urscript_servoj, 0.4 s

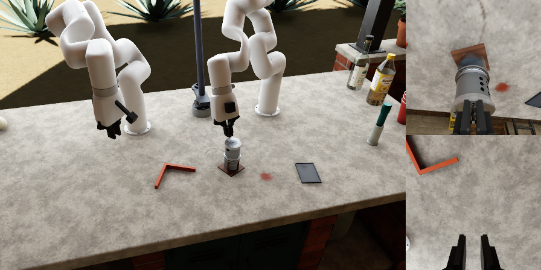R joints 56 -37 -54 127 -30 78 -32, 431 -411 270, 0 0 -100, 72 -69 0, 17. L joints -35 -28 83 134 13 41 -127, 387 11 167, 34 10 -93, -23 97 2, 6. Camera 1367 -335 930, -77 19 -61, 24 97 0
servoj([0.9727, -0.6428, -0.9452, 2.2177, -0.5210, 1.3695, -0.5608]) # right
rq_move(206) # right
servoj([-0.6097, -0.4836, 1.4542, 2.3459, 0.2264, 0.7141, -2.2122]) # left
rq_move(238) # left

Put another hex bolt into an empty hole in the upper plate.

servoj([-0.6254, -0.4795, 1.4676, 2.3481, 0.2236, 0.7039, -2.2121]) # left
rq_move(255) # left
